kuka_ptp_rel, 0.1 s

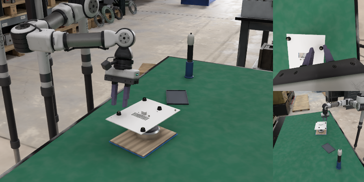R joints 96 81 -92 119 -114 98 110, 589 -304 148, 2 -26 -96, -100 -4 -1, 32. Torso joints 689. Base. Camera 1153 -1236 670, -43 81 -40, 88 47 -1

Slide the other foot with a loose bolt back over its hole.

PTP_REL {A1 0.20, A2 -0.04, A3 -0.09, A4 0.27, A5 -0.09, A6 0.00, A7 0.21}
